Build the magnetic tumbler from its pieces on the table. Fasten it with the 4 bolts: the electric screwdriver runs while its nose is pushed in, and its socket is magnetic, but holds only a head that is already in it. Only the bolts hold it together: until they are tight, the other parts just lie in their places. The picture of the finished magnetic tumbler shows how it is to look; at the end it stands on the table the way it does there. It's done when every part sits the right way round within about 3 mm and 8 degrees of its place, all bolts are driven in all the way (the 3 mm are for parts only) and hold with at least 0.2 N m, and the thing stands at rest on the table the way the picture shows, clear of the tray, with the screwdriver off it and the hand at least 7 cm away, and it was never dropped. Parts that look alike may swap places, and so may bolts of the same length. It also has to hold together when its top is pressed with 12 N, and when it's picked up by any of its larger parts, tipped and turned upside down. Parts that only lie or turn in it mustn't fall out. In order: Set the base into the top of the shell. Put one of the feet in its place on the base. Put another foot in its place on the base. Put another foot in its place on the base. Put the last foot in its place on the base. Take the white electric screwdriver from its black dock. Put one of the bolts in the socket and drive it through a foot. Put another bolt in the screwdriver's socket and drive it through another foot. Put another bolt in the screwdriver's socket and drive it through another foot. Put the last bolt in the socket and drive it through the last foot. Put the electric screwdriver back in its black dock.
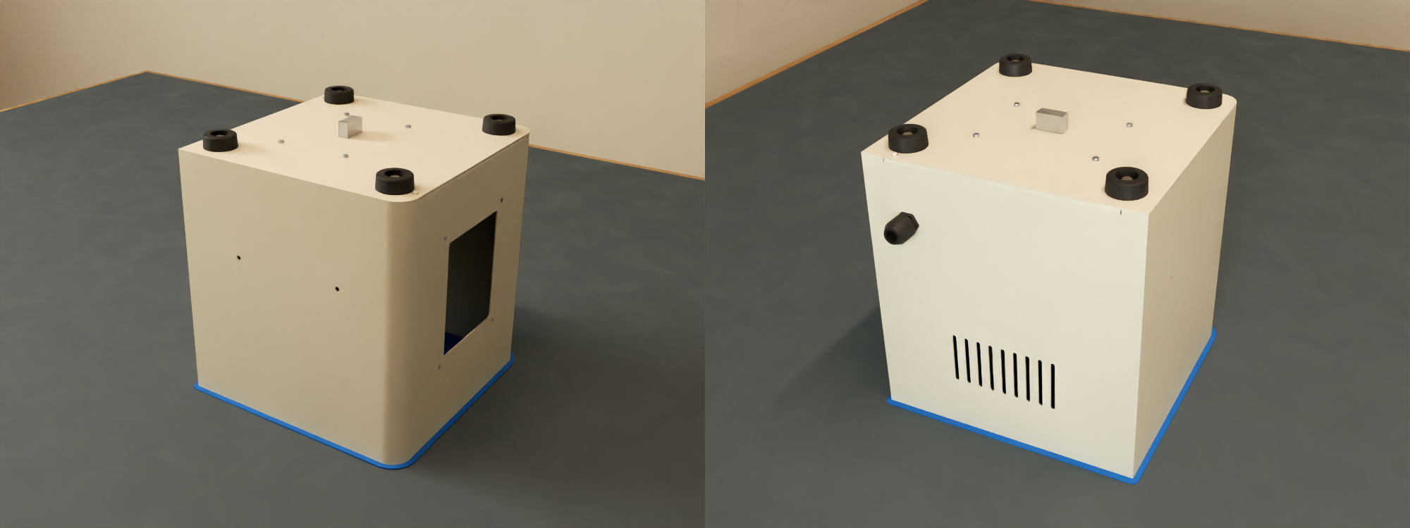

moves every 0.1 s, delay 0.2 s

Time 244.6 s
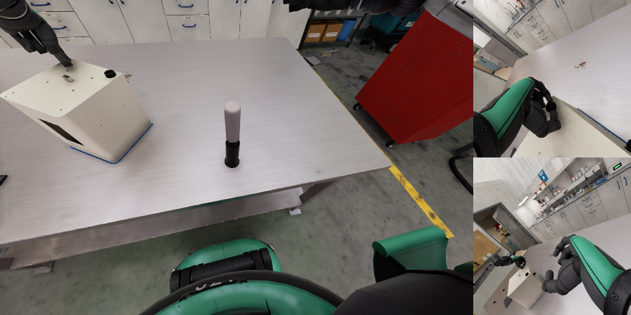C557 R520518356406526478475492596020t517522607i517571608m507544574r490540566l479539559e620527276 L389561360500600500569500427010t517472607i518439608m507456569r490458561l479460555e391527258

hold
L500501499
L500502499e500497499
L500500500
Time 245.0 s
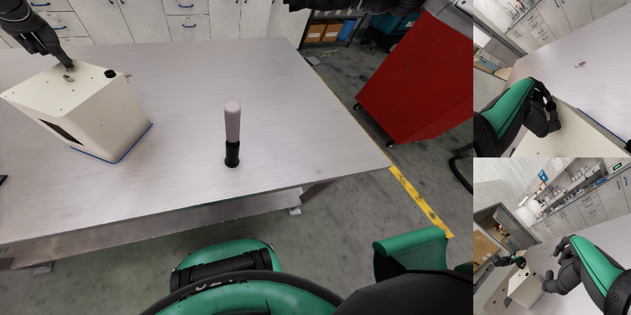C557 R520518356406526478475492596020t517522607i517571608m507544574r490540566l479539559e620527276 L389562360500600500569500427010t517472607i518439608m507456569r490458561l479460555e391527258

Li500502499
L500500500
hold
hold
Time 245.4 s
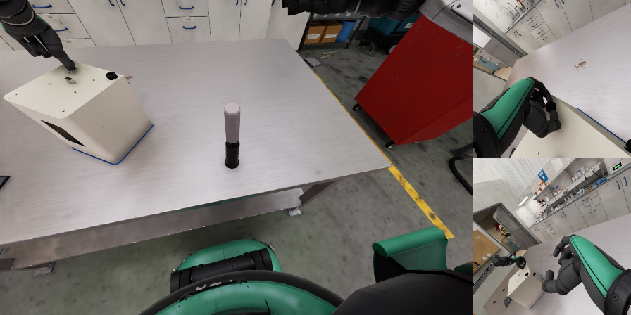C557 R520519356406526478475492597020t517522607i517571608m507544574r490540566l479539559e620528276 L389562360500600500569500427010t517472607i518438607m507456569r490458561l479460555e391527258

hold
Le500504501
Li500501500
Lt500501500i500499500
Lt500502500
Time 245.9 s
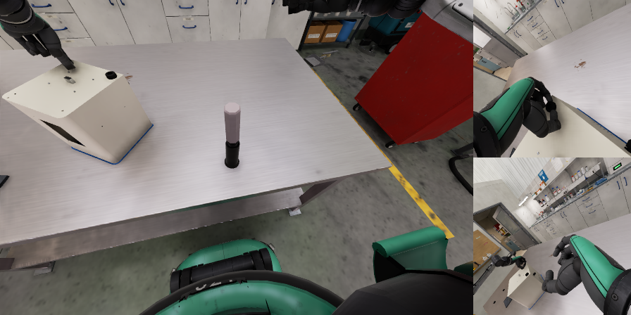C557 R520518356406526478475492597020t517522607i517571608m507544574r490540566l479539559e620527276 L389562360500600500569500427010t517472607i518438607m507456569r490458561l479460555e391527258

Lt500503500i500498500
Lt500503500i500498500
Lt499505500i499494500
Li499493500m500500503r500500502l500500502
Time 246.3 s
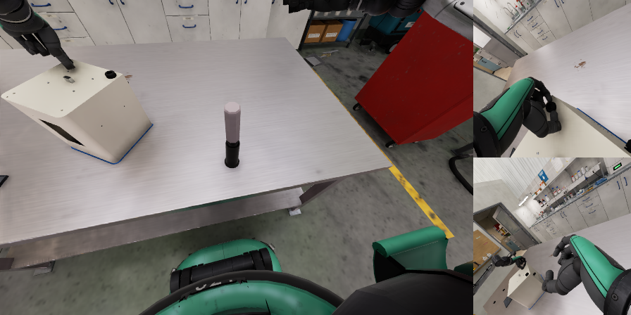C557 R520518356406526478475492596020t517522607i517571608m507544574r490540566l479539559e620527276 L389562360500600500569500427014t517475607i518436608m507456569r490458561l479460555e391527258

Lt500502500i499493500m500500504
Li499495500m500500504r500500502
Lr500500502l500500502
Lt500499500
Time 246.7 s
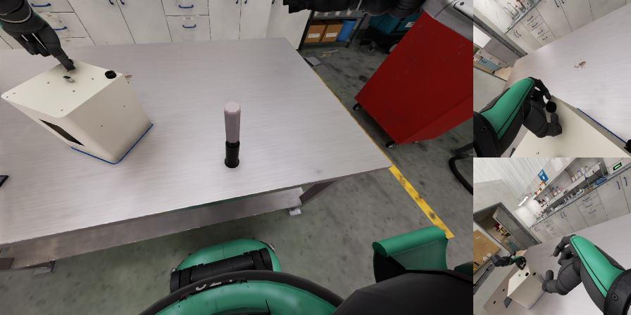C557 R520518356406526478475492596020t517522607i517571608m507544574r490540566l479539559e620527276 L389562360500600500569500427021t517478607i517428607m507456573r490459564l478460558e391527258

Li500499500
Lm499500501r500501501l500501501
hold
L499498500r500501501
L499496500i500500501l501500500
L500494499i500501501
L501492499i500502500
